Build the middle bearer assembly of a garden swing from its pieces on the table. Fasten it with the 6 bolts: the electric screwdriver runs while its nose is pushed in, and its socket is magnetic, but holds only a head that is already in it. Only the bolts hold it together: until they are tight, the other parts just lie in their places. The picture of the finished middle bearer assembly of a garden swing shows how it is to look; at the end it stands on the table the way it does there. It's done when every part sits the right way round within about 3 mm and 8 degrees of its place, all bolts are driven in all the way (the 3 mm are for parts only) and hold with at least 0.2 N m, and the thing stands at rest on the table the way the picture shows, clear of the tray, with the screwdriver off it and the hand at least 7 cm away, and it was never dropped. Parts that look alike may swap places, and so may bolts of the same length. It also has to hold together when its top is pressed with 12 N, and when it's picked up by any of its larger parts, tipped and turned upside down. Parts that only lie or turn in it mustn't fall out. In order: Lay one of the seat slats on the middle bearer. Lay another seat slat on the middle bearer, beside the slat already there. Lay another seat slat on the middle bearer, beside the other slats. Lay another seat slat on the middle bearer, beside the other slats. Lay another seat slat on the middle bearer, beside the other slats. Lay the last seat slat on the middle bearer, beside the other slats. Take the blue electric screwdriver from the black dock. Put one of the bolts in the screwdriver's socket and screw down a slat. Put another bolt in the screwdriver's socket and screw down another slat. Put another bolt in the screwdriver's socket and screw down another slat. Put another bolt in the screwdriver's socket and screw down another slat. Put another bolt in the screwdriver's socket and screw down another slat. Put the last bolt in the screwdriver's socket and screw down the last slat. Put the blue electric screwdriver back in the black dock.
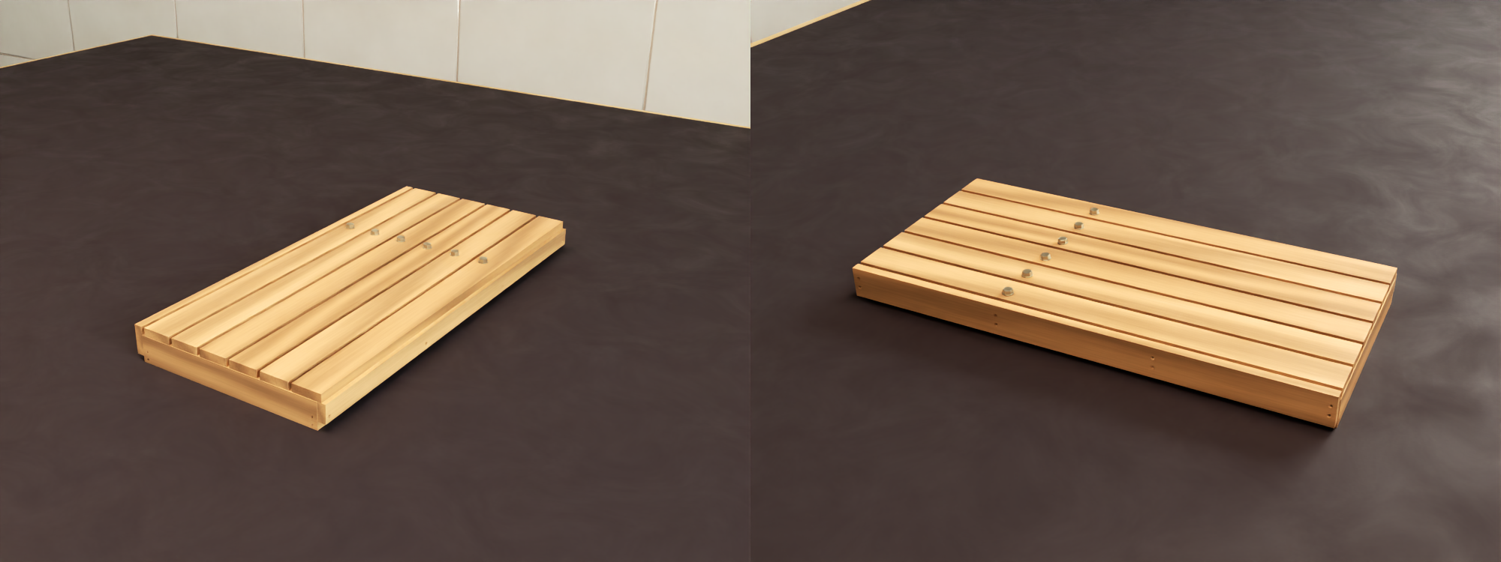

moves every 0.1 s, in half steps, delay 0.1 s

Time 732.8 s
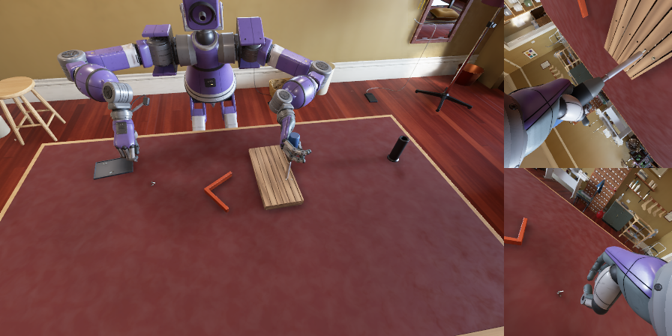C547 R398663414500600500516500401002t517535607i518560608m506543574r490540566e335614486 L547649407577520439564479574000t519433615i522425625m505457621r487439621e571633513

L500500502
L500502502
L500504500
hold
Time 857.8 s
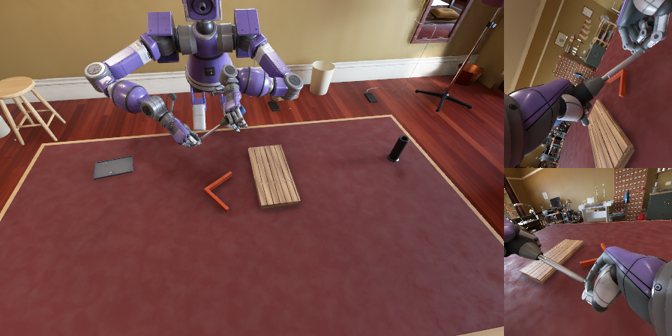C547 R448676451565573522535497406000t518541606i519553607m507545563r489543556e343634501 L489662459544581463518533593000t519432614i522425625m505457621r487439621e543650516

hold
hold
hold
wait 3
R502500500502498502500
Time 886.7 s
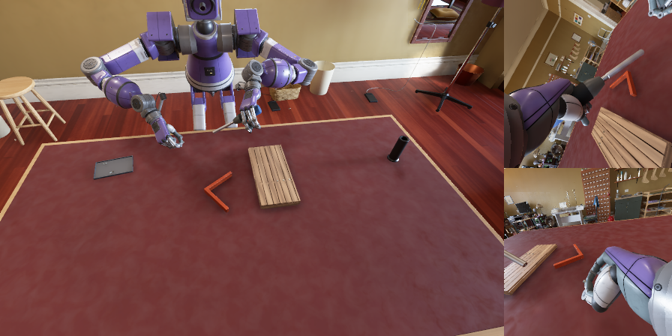C547 R430678448568574504508498400000t518541605i519553607m507545563r490543556e334634514 L502655449533583455540531586000t519432615i522426625m505457621r487439621e559639530

L423518488e446524442
L419518488
L423516488
L437514491
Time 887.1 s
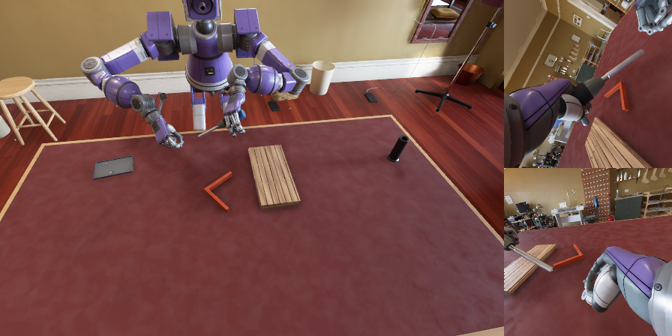C547 R430677448568574504508498400000t518541605i519553607m507545563r490543556e334634514 L486659447534583455540531586000t519432615i522426625m505457621r487439621e547645518

L456512495
L472510498
hold
L496500500
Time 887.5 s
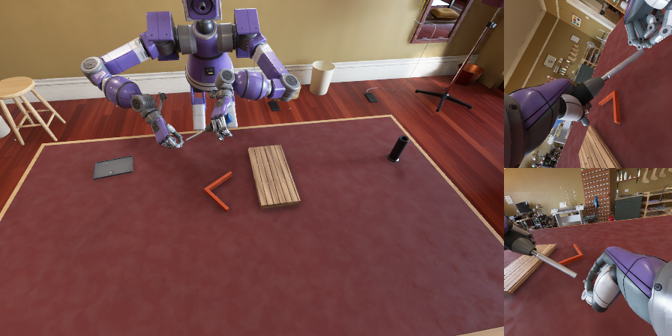C547 R430678448568574504508498400000t518541605i519553607m507545563r490543556e334634514 L475662445534583455540531586000t519432615i522426625m505457621r487439621e538648512

hold
hold
Lm500505498
hold
Lm500506497
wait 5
R502498500 Lt502476481
R508494499
R512492501t500503499
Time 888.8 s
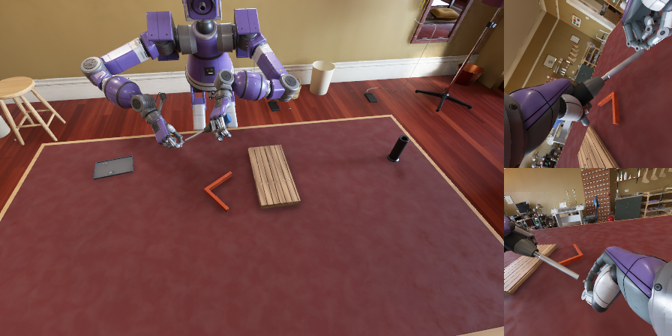C547 R431677448568574504508498400000t518541605i519553607m507545563r490543556e334634513 L475663445533583455540531586000t519432615i522426625m505457621r487439621e538648511

R510492501
R508494499i501495496
R506496500
R504496500
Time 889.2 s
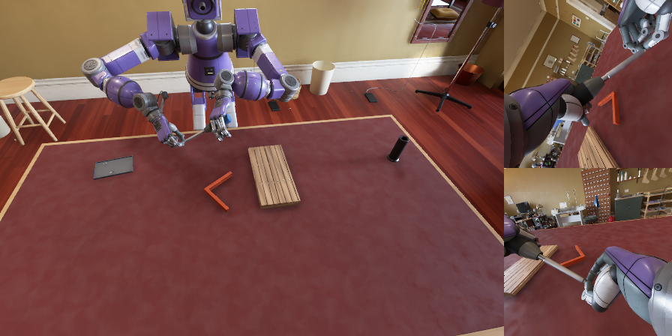C547 R433676448568574504508498400000t518540605i519553607m507545563r490543556e335634512 L475663445533583455540531586000t519432615i522426625m505457621r487439621e538648511

hold
R502498500
Lt503476481
hold
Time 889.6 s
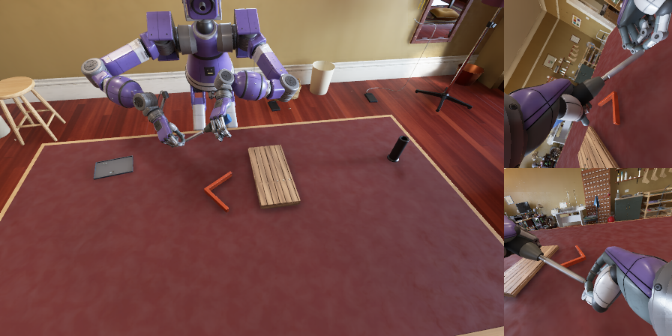C547 R433675448568574504508498400000t518540605i519553607m507545563r490543556e335635512 L475662445533583455540531586000t519432615i522426625m505457621r487439621e538648511

hold
hold
hold
R500502500506496500500
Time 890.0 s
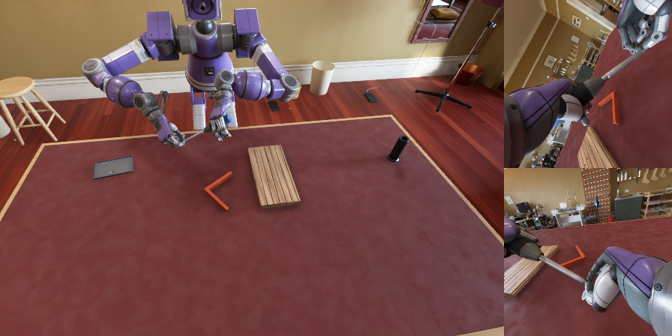C547 R433675448568574504508498400000t517540605i519553607m507545563r490543556e335635512 L475662445533583455540531586000t519432615i522426625m505457621r487439621e538648512

R500502500514492501500
R500502498520488501500e509480481
R500500496524484500500
R500498496526484502500
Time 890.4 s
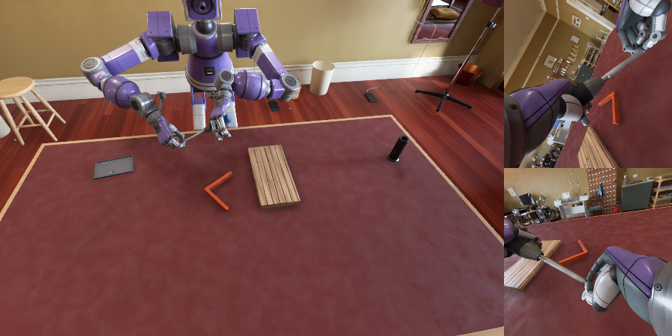C547 R433676448567572517515509402000t518540605i519553607m507545563r490543556e336632509 L475662445533583455540531586000t519432615i522426625m505457621r487439621e538648512

R502498498528484502500 Lm500507496
R502500498526484500500
R502500500526482500500
R502498500522484500500 Lm500506497
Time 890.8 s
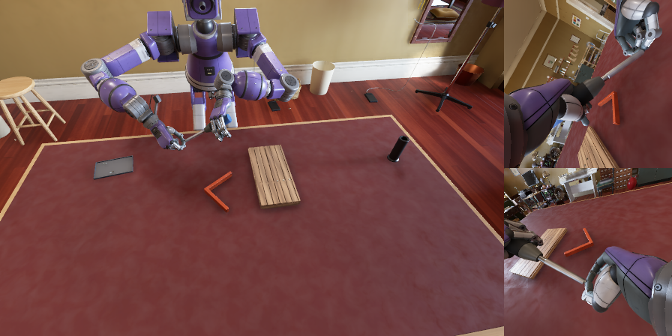C547 R433676448563567539527529408000t518540605i519553607m507545563r490543556e340631504 L475663445533583455540531586000t519432615i522426625m505458621r487439621e538648512

R502498500516490501500
R502498500510494501500
hold
R500500500500500500500
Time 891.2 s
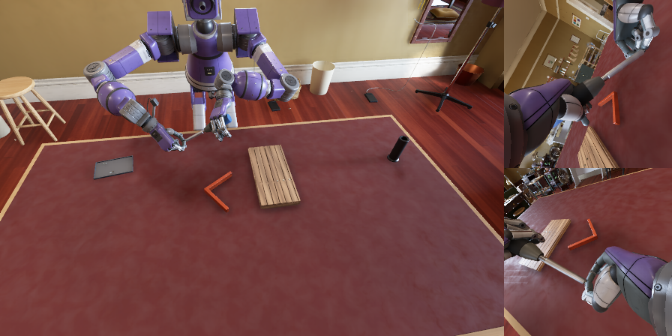C547 R433675449559563551533539414000t517540605i519553607m507545563r490543556e344632500 L475662445533583455540531586000t519432615i522426625m505457621r487439621e538648512

hold
hold
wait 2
R502500500506498500500
R502500498512492501500
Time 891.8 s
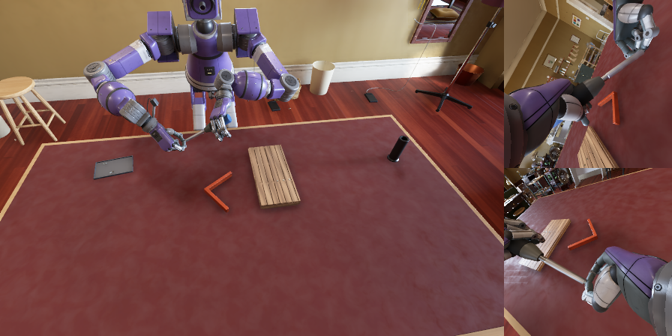C547 R433675449559563551533538414000t517540605i519553607m507545563r490543556e344632500 L475663445533583455540531586000t519432615i522426625m505457621r487439621e538648512

R502500498518488501500
R500502498524484500500
R500502498526482502500
R502502498526482502500
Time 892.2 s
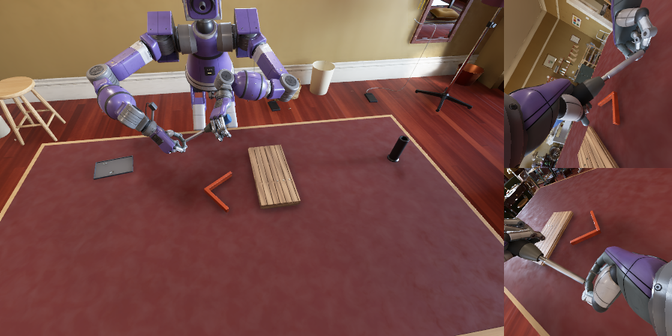C547 R433675449554555563540550423000t517540605i519553607m507545563r490543556e349634496 L475663445533583455540531586000t519432615i522426625m505457621r487439621e538648512

R502502498526484502500
R502502498526484500500
R502502498522486500500
R502500500516488501500
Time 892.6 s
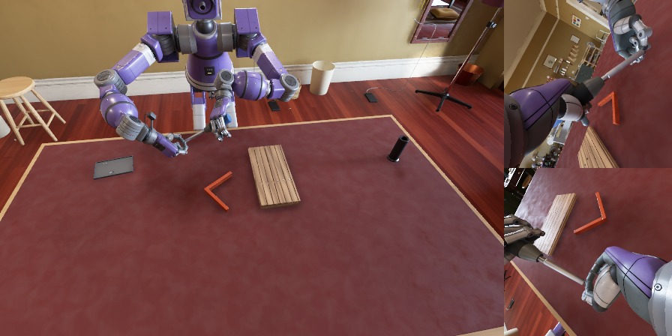C547 R433675449545540580548564440000t518540605i519553607m507545563r490543556e359635489 L475663445533583455540531586000t519432615i522426625m505457621r487439621e538648512

R500500502510494501500
hold
R500500500
Re500492498
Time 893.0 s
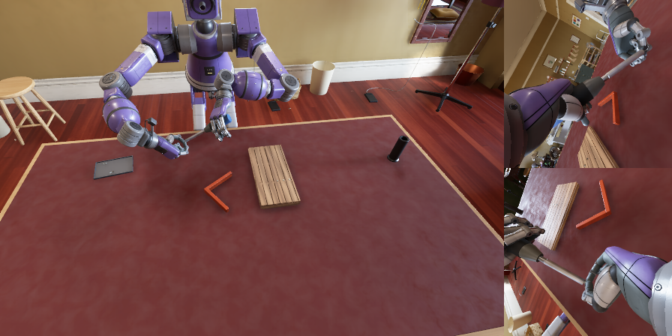C547 R433675449541534585551569448000t518540605i519553607m507545563r490543556e364636486 L475663445533583455540531586000t519432615i522426625m505457621r487439621e538648512

hold
hold
hold
hold
hold
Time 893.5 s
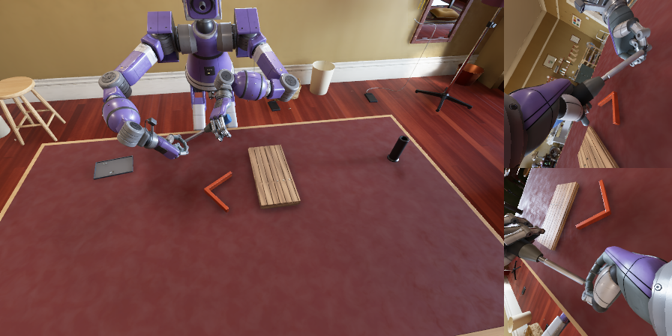C547 R433675449541534585551569448000t518540605i519553607m507545563r490543556e364635486 L475663445533583455540531586000t519432615i522426625m505457621r487439621e538648512

hold
R498500500
R498502500500498500500
hold
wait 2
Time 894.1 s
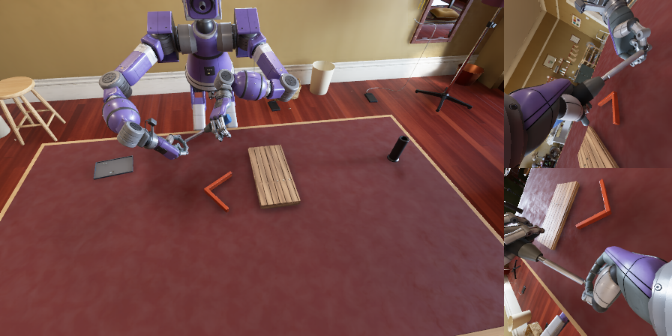C547 R433675449540534585551569449000t518540605i519553607m507545563r490543556e364635486 L475663445533583455540531586000t519432615i522426625m505457621r487439621e538648512

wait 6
R504500500
R506498500t501503499
hold
R500496500
hold
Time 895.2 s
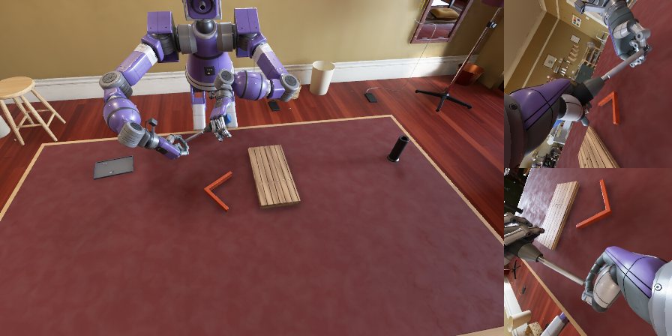C547 R433675449540534585551569449000t518540605i519553607m507545563r490543556e365635485 L475662445533583455540531586000t519432615i522426625m505457621r487439621e538648512

R498496502
R498498504
R500500504
R502502502
